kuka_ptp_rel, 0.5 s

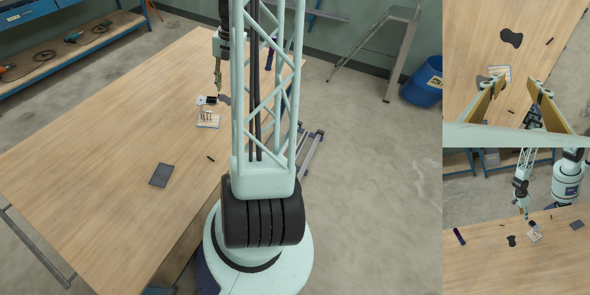R joints 54 34 119 2 27 -161, 415 -529 215, 1 1 -100, -97 -26 -1, 66. Torso joints 166. Base. Camera 19 149 825, 31 -49 -81, -84 -54 0

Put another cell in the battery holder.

PTP_REL {A1 6.59, A2 6.55, A3 -1.80, A4 0.58, A5 -4.52, A6 5.45}
